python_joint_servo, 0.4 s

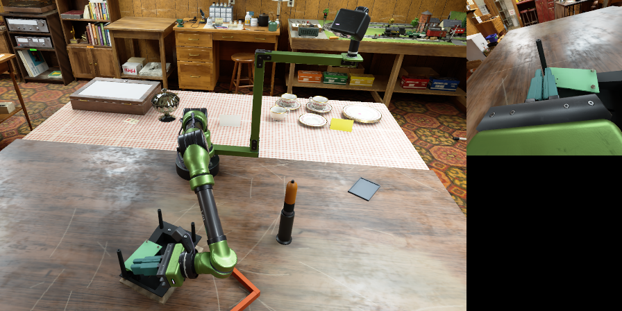R joints -10 71 16 59 -126 127 -91, 532 -44 832, -1 -97 -24, -100 1 0, 6. Camera 1036 231 1515, -83 -7 -55, -10 99 2
arm.servo_j([-0.167, 1.236, 0.280, 1.033, -2.207, 2.225, -1.593])
arm.gripper.move(0.006)

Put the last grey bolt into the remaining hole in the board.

arm.gripper.move(0.012)
